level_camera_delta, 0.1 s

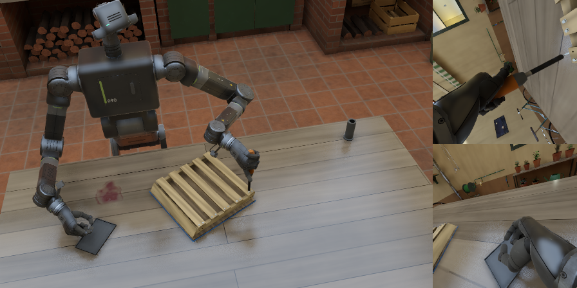R -526 1357 1011, 80 58 14, 16 0 -99, 2, tips 18 35 106, 18 60 108, 6 43 74, -10 40 66, -22 39 59. L 130 1193 1162, 95 32 6, -4 -7 100, 0, tips 65 -96 79, 21 -30 70, 6 -28 60, -11 -27 53, -27 -34 63. Base. Camera 1415, -3 68 73, 100 4 0

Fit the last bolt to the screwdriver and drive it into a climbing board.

R500500500500500500500t500500500i501499500m500500500r500500499l501500499 L500500501500500501500t499500501i500501497m500498499r500499498l500500497 B500500500
